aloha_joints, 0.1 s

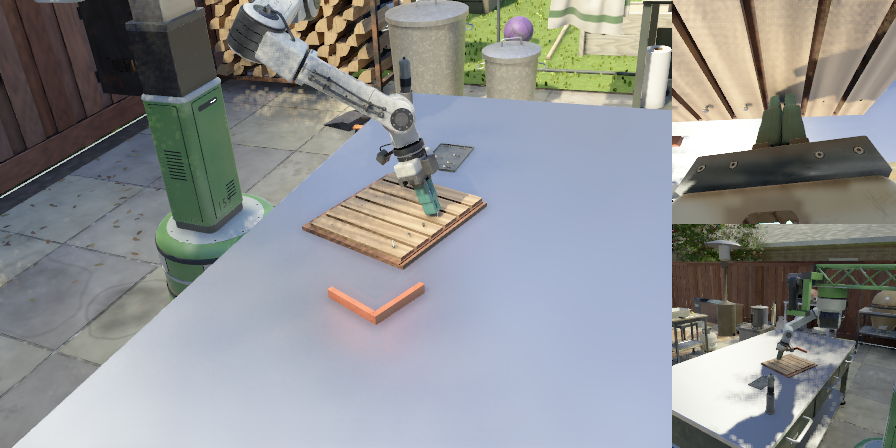R joints 77 95 -123 100 -106 40 -141, 760 -246 801, 34 -5 -94, 11 99 -2, 6. Torso joints 393. Base. Camera 1254 -1514 1559, -44 75 -50, 89 45 -10
[1.336, 1.662, -2.150, 1.742, -1.854, 0.698, -2.468, 0.06, 0.393, 0.000, 0.000, 0.000]

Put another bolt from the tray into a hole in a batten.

[1.334, 1.664, -2.150, 1.740, -1.840, 0.702, -2.476, 0.04, 0.393, 0.000, 0.000, 0.000]
